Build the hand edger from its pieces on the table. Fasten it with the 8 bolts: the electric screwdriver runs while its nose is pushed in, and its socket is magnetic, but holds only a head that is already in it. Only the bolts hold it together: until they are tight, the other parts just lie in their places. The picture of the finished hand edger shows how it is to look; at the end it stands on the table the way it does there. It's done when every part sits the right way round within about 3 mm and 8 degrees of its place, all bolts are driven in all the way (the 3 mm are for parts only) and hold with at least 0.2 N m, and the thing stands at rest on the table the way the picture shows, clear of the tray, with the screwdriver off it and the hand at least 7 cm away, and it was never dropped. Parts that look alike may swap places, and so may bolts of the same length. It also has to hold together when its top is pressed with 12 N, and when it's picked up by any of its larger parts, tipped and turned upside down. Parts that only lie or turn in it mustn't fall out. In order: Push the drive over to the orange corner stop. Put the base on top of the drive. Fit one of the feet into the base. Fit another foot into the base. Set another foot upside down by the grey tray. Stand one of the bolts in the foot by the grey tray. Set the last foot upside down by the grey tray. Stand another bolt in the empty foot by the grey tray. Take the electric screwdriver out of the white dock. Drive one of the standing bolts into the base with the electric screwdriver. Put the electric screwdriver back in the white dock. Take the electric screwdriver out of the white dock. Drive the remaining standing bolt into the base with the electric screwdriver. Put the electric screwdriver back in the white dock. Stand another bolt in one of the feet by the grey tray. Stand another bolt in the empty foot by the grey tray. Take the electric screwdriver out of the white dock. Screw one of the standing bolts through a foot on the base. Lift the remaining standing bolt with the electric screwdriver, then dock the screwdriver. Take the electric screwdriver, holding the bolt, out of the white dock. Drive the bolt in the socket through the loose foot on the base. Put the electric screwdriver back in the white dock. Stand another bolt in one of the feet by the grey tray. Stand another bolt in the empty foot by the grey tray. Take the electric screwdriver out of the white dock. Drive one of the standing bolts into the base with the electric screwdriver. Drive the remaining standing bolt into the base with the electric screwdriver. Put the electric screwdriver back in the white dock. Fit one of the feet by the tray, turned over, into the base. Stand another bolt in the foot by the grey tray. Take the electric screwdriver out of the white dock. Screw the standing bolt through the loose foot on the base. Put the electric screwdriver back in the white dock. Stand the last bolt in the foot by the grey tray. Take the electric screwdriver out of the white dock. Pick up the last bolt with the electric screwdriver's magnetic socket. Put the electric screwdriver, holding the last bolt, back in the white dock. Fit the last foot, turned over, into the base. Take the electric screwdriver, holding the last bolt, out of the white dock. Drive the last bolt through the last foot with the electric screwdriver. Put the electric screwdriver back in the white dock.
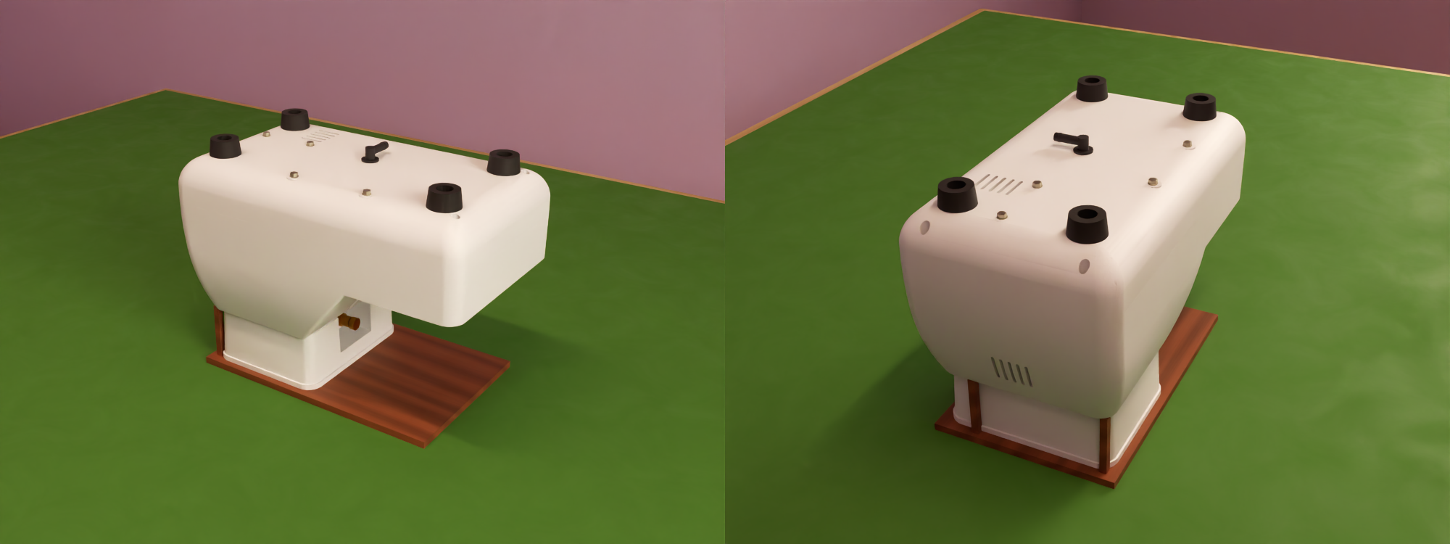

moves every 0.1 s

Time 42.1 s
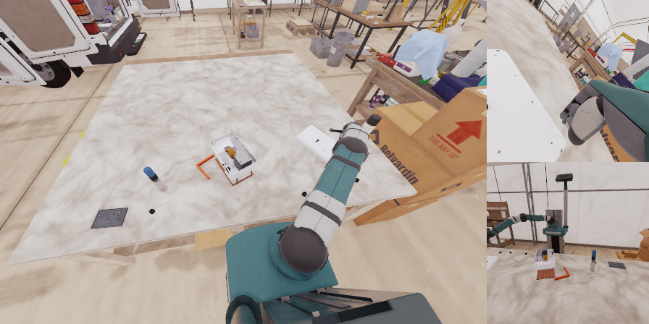C553 R654685433510599512557484580000t521544580i517548624m506544574e587603336

R527496493500505502500
R516497496500503501500
hold
hold
